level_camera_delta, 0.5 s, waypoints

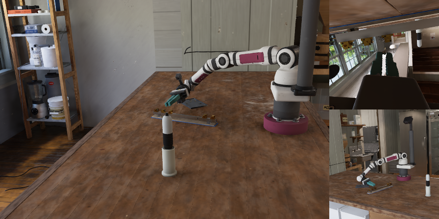R 0 448 1466, -45 11 -88, 85 -25 -47, 6. Camera 516, -1 31 95, 100 4 0

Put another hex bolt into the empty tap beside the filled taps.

R500508499500500500499
